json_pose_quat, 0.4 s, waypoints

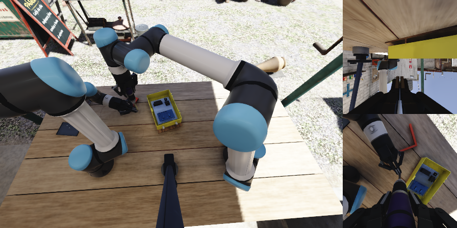R 356 188 321, 0 0 -100, 71 -71 0, 44. L 363 211 133, -30 -92 -24, 95 -31 0, 1. Camera -94 -4 847, 50 -3 -87, -6 -100 0
{"right": {"position": [0.356, 0.188, 0.321], "rotation": [0.000, -0.924, -0.383, 0.002], "gripper": 0.044}, "left": {"position": [0.363, 0.211, 0.133], "rotation": [0.364, 0.636, 0.462, -0.499], "gripper": 0.001}}

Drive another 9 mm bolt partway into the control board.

{"right": {"position": [0.356, 0.188, 0.323], "rotation": [0.001, -0.856, -0.517, 0.002], "gripper": 0.035}, "left": {"rotation": [0.364, 0.637, 0.462, -0.499], "gripper": 0.000}}
